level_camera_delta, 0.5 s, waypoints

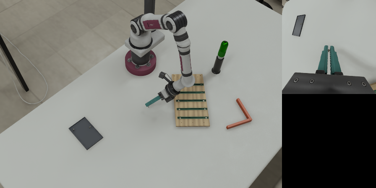R 42 1293 797, -69 73 -6, 50 53 68, 6. Camera 1345, 0 83 55, 100 0 0

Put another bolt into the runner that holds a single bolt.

R573501544524415534494
